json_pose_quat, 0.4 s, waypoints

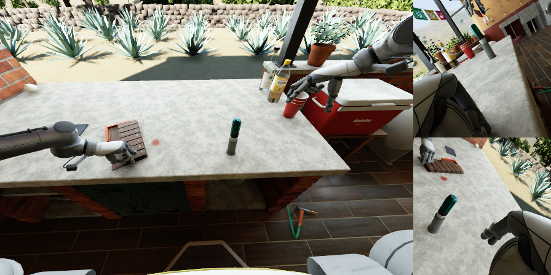R 539 -378 281, 0 0 -100, 64 77 0, 104, tips 9 -10 133, 26 112 135, 7 112 136, -11 43 71. L 509 321 16, 3 -35 -94, -33 88 -34, 0, tips 23 -48 86, 19 -51 134, 6 -47 81, -11 -43 72. Base. Camera 134 -4 548, 69 -3 -72, -4 -100 0
{"right": {"position": [0.539, -0.378, 0.281], "rotation": [0.001, -0.342, -0.940, 0.001], "gripper": 0.104, "thumb": [0.009, -0.010, 0.133], "index": [0.026, 0.112, 0.135], "middle": [0.007, 0.112, 0.136], "ring": [-0.011, 0.043, 0.071]}, "left": {"position": [0.509, 0.321, 0.016], "rotation": [0.016, 0.168, -0.970, 0.176], "gripper": 0.000, "thumb": [0.023, -0.048, 0.086], "index": [0.019, -0.051, 0.134], "middle": [0.006, -0.047, 0.081], "ring": [-0.011, -0.043, 0.072]}, "base": [0.000, 0.000, 0.000]}

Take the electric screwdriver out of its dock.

{"right": {"gripper": 0.103, "thumb": [0.009, -0.010, 0.134], "ring": [-0.011, 0.043, 0.070]}, "left": {"position": [0.505, 0.319, 0.015], "rotation": [0.016, 0.168, -0.970, 0.175], "thumb": [0.022, -0.048, 0.087], "index": [0.018, -0.052, 0.135], "ring": [-0.011, -0.044, 0.072]}}
